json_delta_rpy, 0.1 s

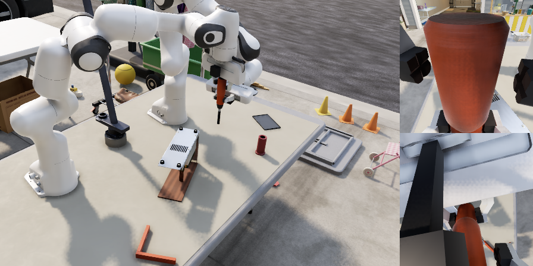R 474 131 411, 1 2 -100, 98 -22 1, 56. L 475 133 349, 2 -98 -17, -100 -2 -1, 29. Camera 1164 -1007 1012, -48 70 -53, 80 59 6

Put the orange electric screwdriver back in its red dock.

{"right": {"position": {"x": -0.5, "y": 0.0, "z": 6.6}}, "left": {"grip": 0.00}}
